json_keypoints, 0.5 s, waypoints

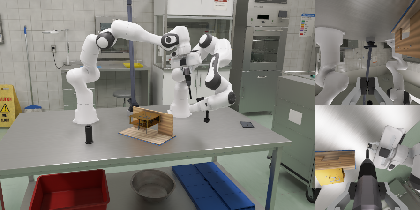R 402 271 394, 22 11 -97, 69 69 24, 33. L 462 309 176, -79 -46 -41, 50 -86 0, 2. Camera 2079 -363 663, -93 25 -26, 25 97 2
{"right": {"points": [375.1, 257.7, 510.6, 383.7, 252.9, 388.2, 419.8, 289.0, 400.6]}, "left": {"points": [556.5, 363.9, 224.3, 467.4, 298.9, 175.7, 456.2, 318.1, 175.7]}}

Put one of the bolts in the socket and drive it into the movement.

{"right": {"points": [380.7, 264.0, 486.5, 400.7, 271.1, 368.0, 414.4, 284.8, 372.8]}, "left": {"points": [556.2, 364.0, 224.9, 467.7, 298.4, 175.8, 455.7, 319.2, 175.7]}}
